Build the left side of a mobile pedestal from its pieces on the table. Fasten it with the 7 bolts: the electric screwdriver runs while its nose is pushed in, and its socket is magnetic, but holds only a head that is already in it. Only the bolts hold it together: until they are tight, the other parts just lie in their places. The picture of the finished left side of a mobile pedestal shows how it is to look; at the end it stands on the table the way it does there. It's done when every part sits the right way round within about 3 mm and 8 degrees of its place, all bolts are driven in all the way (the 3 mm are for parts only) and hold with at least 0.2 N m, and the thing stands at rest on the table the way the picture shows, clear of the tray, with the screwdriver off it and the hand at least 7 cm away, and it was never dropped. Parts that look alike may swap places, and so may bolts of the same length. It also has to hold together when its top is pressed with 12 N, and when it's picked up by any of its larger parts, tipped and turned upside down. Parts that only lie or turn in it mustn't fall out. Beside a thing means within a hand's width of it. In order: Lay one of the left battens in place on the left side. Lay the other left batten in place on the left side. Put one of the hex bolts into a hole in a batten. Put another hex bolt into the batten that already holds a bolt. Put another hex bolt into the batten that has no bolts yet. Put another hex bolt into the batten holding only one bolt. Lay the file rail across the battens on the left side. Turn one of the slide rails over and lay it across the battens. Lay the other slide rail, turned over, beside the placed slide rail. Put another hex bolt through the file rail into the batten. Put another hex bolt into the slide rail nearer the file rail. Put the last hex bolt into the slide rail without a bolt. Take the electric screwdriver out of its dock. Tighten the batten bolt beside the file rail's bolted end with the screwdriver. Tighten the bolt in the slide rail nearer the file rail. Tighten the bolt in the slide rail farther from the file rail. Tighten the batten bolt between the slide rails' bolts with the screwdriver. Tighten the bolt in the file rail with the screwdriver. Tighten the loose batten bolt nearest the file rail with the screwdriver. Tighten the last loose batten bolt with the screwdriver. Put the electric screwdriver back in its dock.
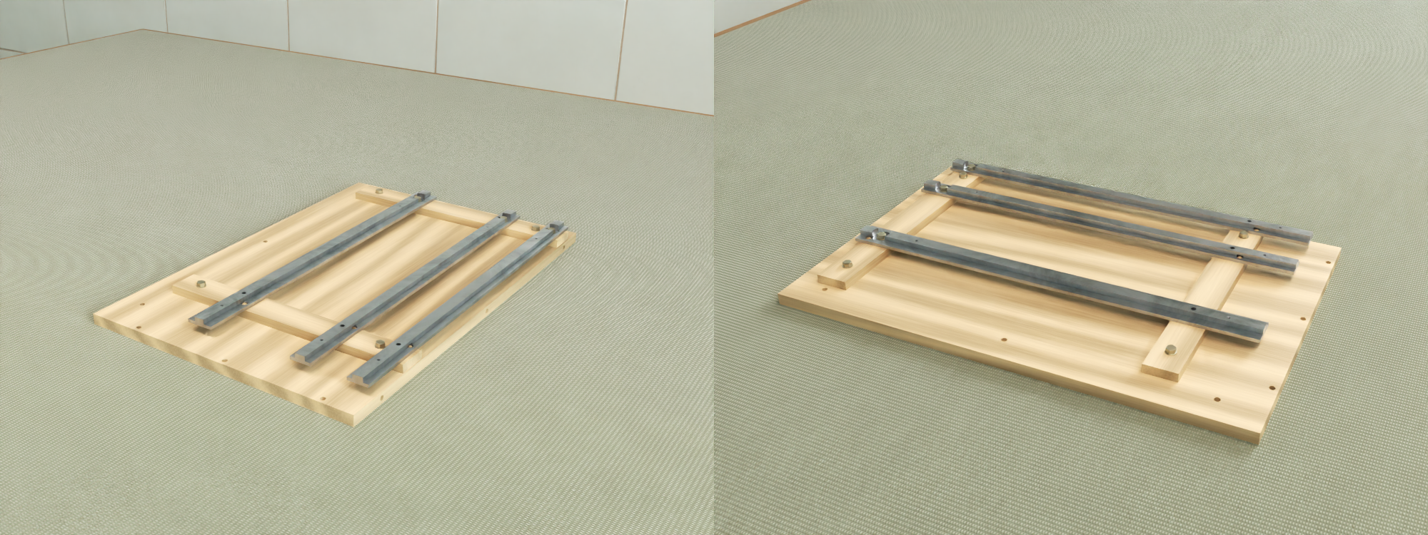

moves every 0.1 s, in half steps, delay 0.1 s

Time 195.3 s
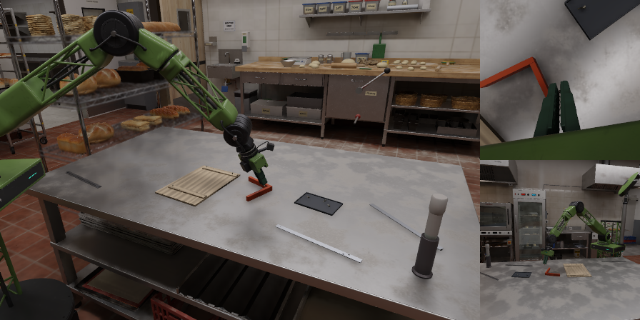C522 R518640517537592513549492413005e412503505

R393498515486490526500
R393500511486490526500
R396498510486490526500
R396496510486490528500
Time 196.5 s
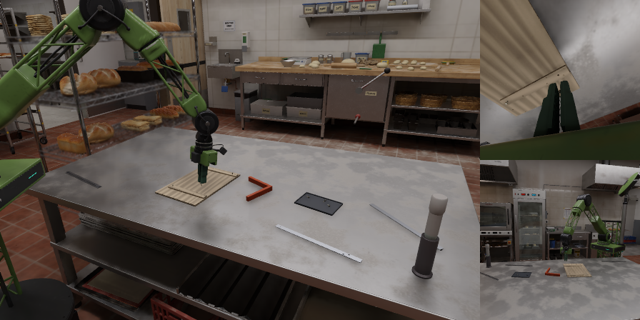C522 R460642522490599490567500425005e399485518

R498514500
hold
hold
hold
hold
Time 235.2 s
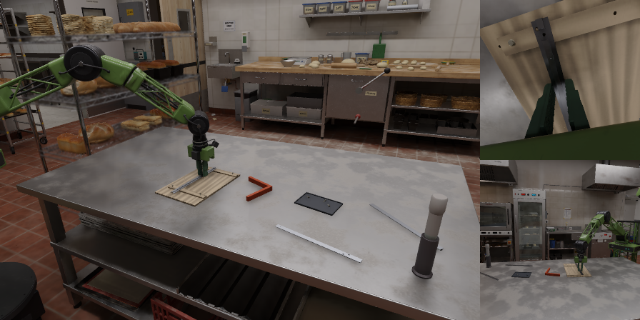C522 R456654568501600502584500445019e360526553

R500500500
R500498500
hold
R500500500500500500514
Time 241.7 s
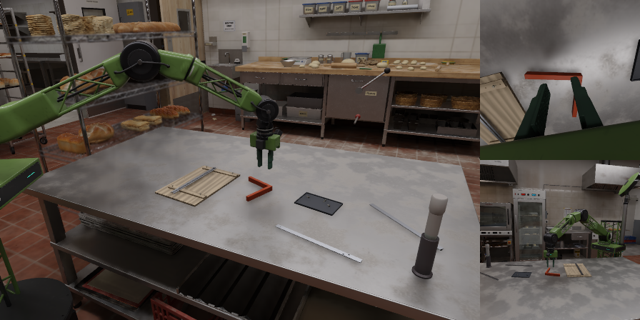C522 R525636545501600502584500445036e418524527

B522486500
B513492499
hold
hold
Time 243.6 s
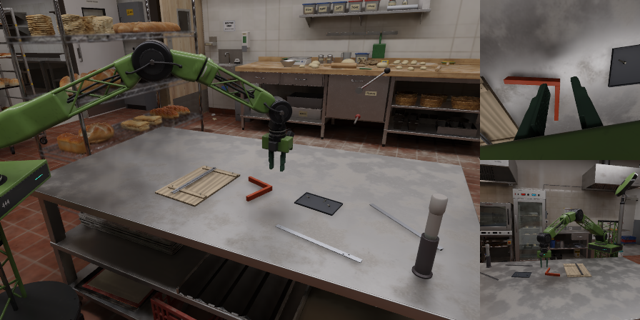C522 R534635538501600502585500448036e430524520

R502494440500466500503
R505492422500456500500
R504490414500450500504
R506492412500448500500
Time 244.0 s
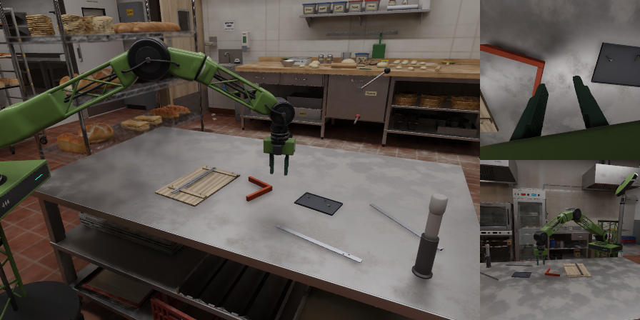C522 R535634524501600502597500474046e430521513

R507490410500446500505
R507490408498446500500
R507490408498446500504
R509490408500446500500
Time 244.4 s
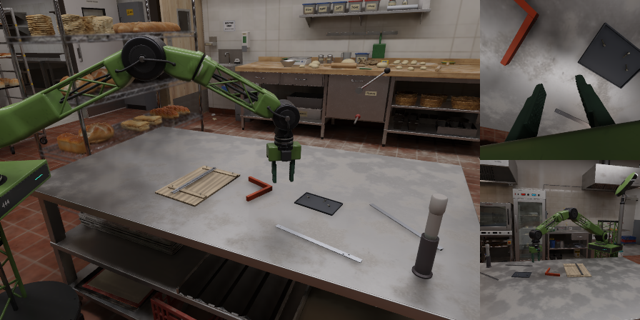C522 R536632504500600502599500516054e430520501

R509490406500448500504
R507490406500448500500
R505492410498448500504
R503492422498454500500
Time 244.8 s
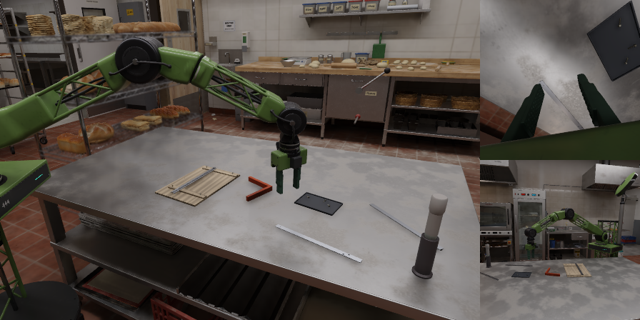C522 R537629484499600502584500554061e431520488

R503492436500462500500
R504494454500472500500
R504498470500484500500
R502500488500492500500
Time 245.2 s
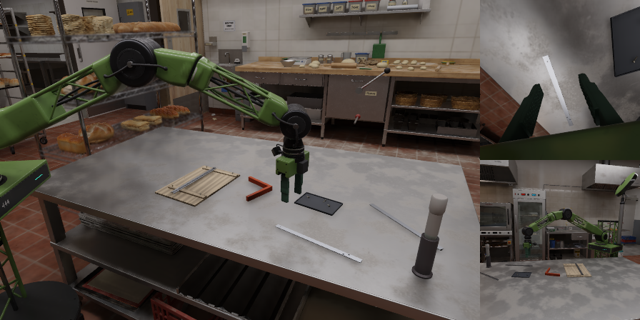C522 R538628471499600501567500574060e431521480

hold
hold
hold
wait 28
B502499500
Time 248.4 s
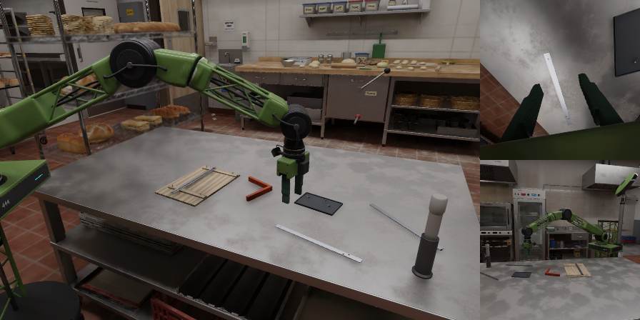C522 R538628470499600501566500575060e431521479

B509495502
B520489504
R502502498 B530482505
B538477506
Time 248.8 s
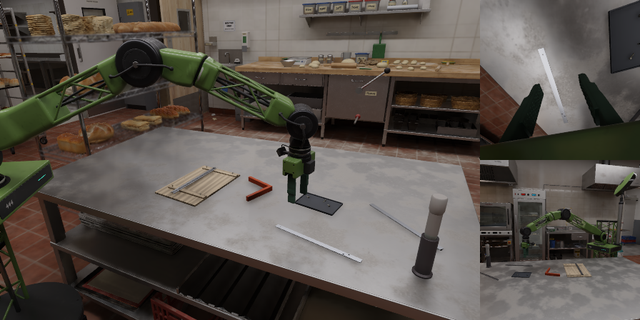C522 R544628469499600501565500576060e435521478

B545474507
B550470509
B554468510
B555467509
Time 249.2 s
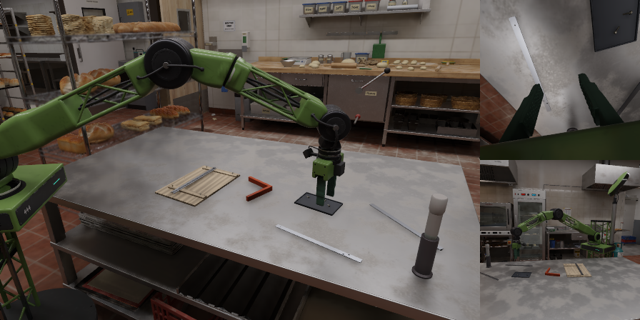C522 R566628465499600501563499577060e455522471

B553466509
B550468509
B545471508
B539474507
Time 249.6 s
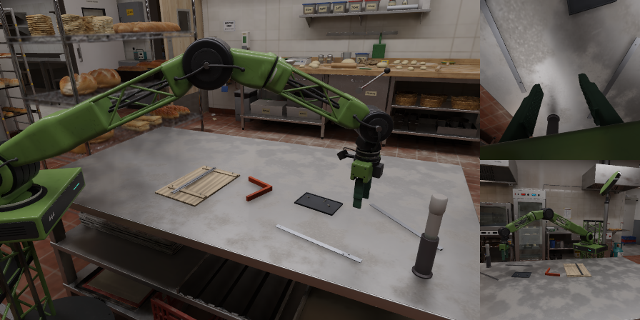C522 R591628460499600501561500579060e480522464

B532479506
B523485504
B513491502
hold
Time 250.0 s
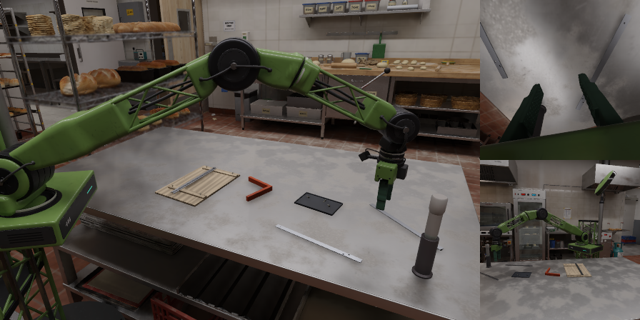C522 R605628458499600501560500580060e496522459

hold
hold
hold
hold
hold
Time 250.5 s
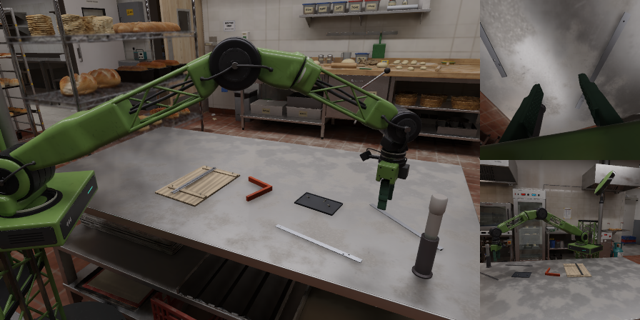C522 R605628458499600501560500580060e497522458

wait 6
R496500499500498500500
R490500501498492502500
R479502503493482505500
R465504505488470510500
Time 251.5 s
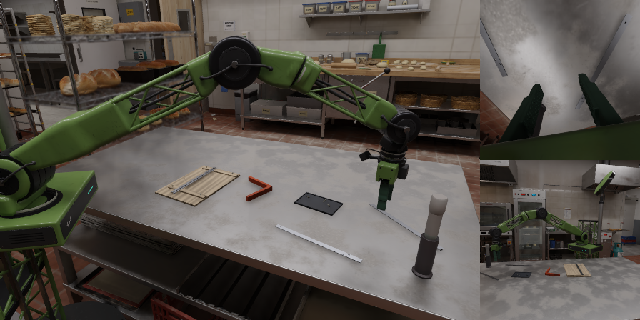C522 R604628458498600501558500582060e497521459

R451504505484458514495
R443504506480450515500
R439506506477446517500
R437506505477442517500
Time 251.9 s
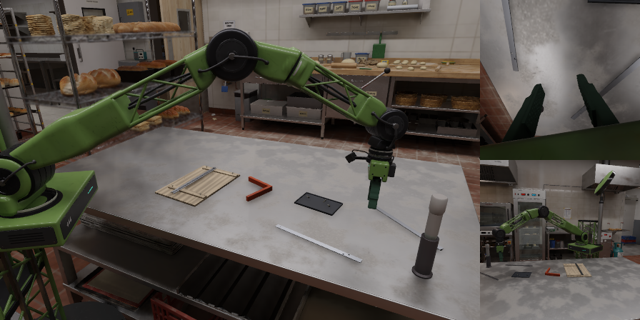C522 R594629459491599488530515594055e495516464

R438504507477442517495
R438502507477444517500
R440504510477442519500
R438502507477442519500
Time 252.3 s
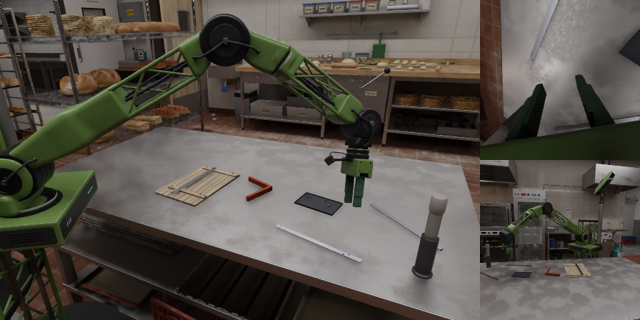C522 R580630460489594467485532594050e490507473

R440504508477442517496
R441502506477444517500
R442502510475444517500
R444502510477444517500
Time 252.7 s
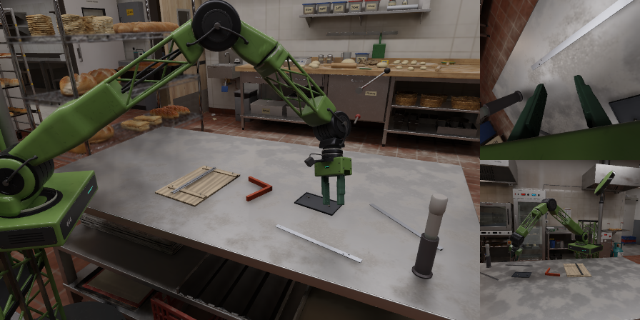C522 R566631461496585448442541571046e483499482

R446502513477444519495
R446502511477442519500
R446504513477442517500
R446504513477444517500
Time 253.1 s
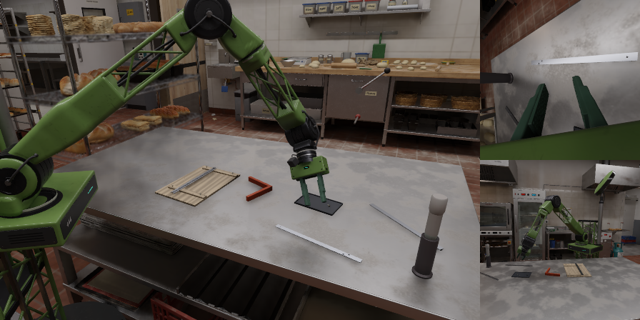C522 R554632464512575435413540530041e477492490

R445506515477444517495
R443506514479444517500
R443504514479444517500
R445506517477444517500
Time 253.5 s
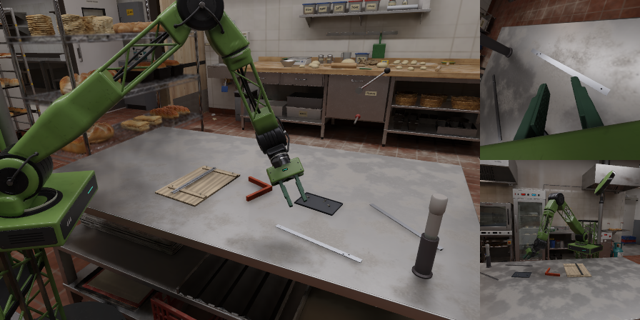C522 R542633466532567433406529483036e471486496

R449508517477444517494
R451510517479446517500
R455514516482454516500
R464524513486462512500
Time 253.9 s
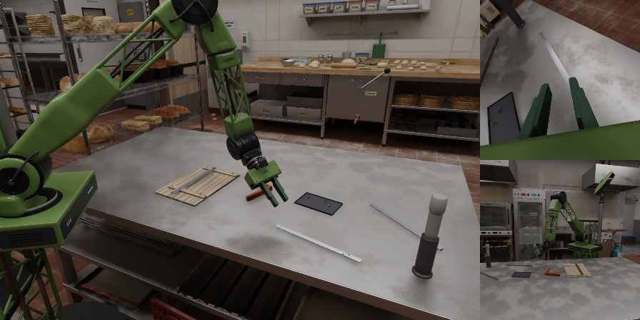C522 R530634470552561440420510441031e468483499

R475530509491474507500
R488534502495486503500
R496532501498494502500
R498522500
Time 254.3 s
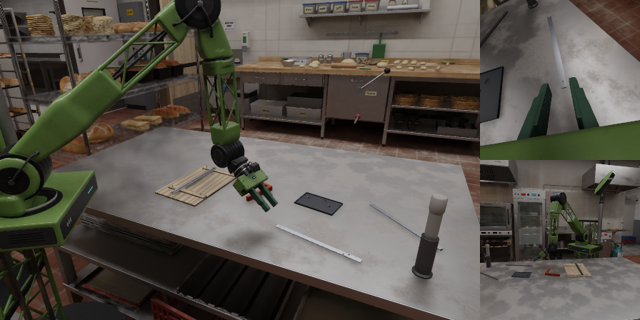C522 R525640472560560448434501425031e470487501

R498512502
hold
hold
hold
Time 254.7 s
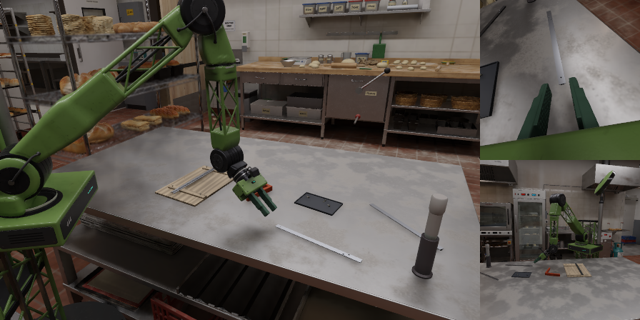C522 R524643472560560448434500425031e472489502

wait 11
R505504497
R509506493500500500491
R514510488
R518514486
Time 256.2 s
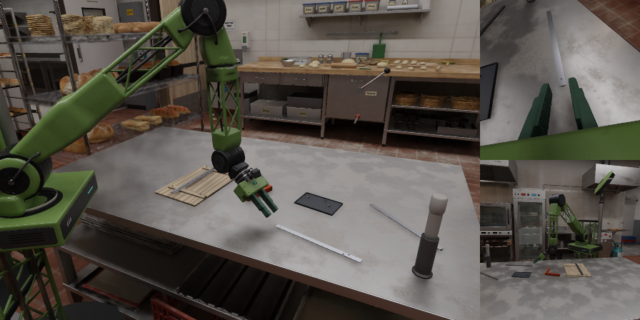C522 R526644471560560448434500425022e473490501

R520520485
R518524486
R514524490
R509522493
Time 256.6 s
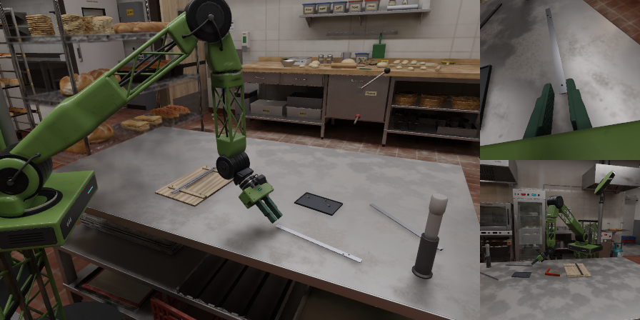C522 R530649468560560448434500425022e477494498

R505516497
R502512498
R502510500
R500508498
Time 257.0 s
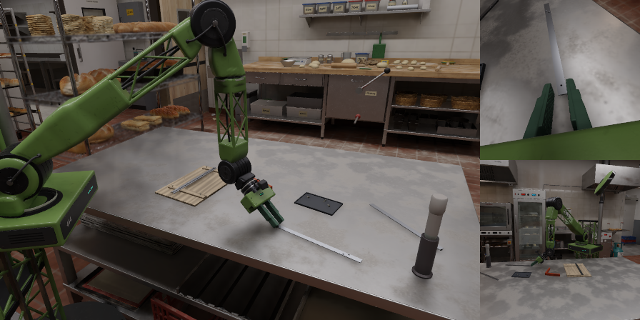C522 R531652467560560448434500425022e480498498

hold
R500504498
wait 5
R500504498500500502490
R500504498500500502490
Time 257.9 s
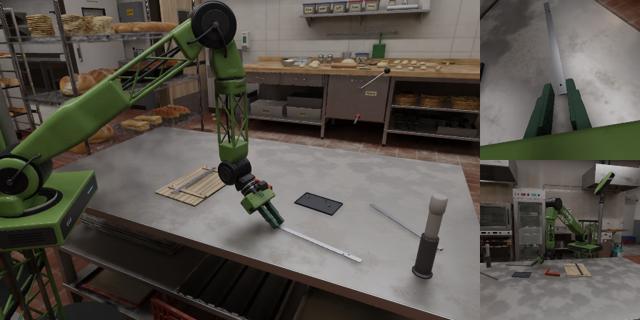C522 R531653467560560448434500425021e480499498

R500502498500500500479
hold
hold
hold
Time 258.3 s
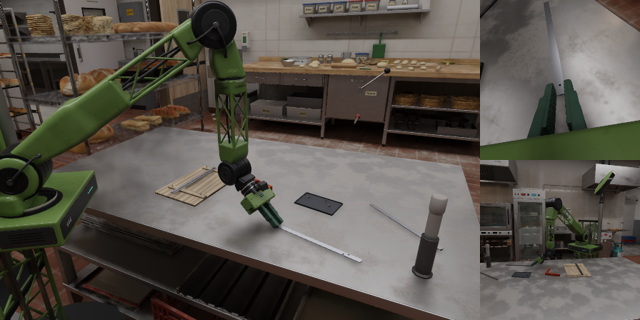C522 R531653467560560448435500424015e480499498

hold
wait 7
R500494500502500502500
R500482500505500505500
R498464500509500511500
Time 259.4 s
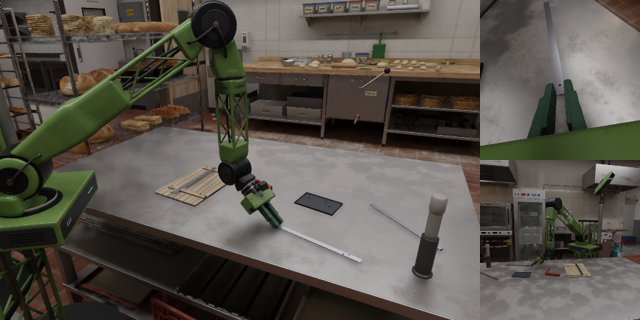C522 R531653467560561448434500424015e480498497

R498448502512500516500
R497432504518500519500
R498426502519500521500
R498430500517500521500
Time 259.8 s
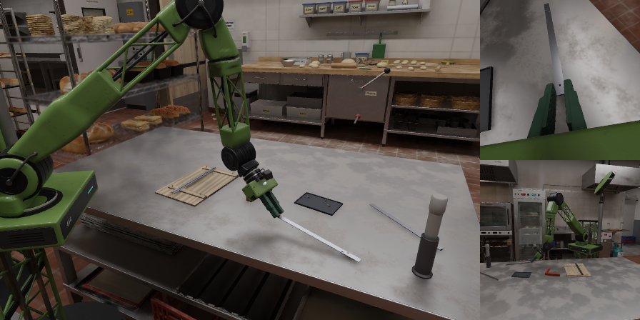C522 R530642468552572454434500424015e470483491

R498440502515500520500
R498448502516500518500
R498456500514500514500
R500462502510500512500
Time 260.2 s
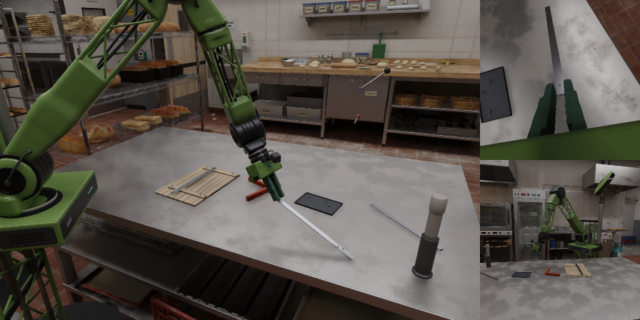C522 R529628468540584464434499425015e458468482

R500466502509500511500
R498466500509500511500
R498468500509498511500
R500468502509498511500
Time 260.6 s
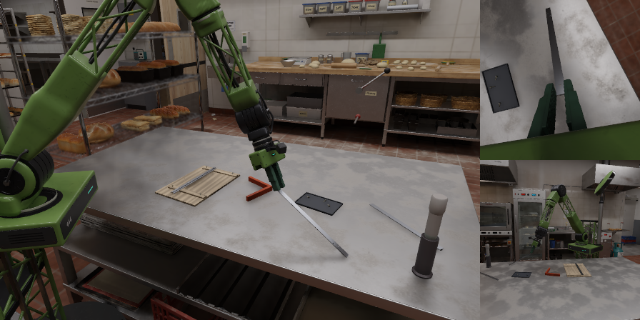C522 R529621468532590471434499425015e452462478

R500470502510500512500
R498470502510500512500
R498468502509500511500
R498466502510500512500
